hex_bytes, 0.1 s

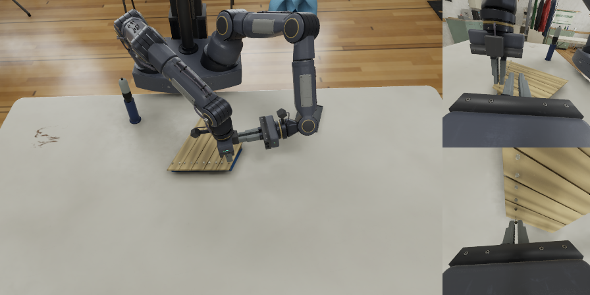R -7 941 727, 14 99 1, -9 0 100, 6. L 37 898 777, -98 16 -9, -9 0 100, 9. Base. Camera 1011, -3 77 63, 100 4 0

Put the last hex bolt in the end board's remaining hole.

7F97F981B800800800FF9800800800800800800E99800800800
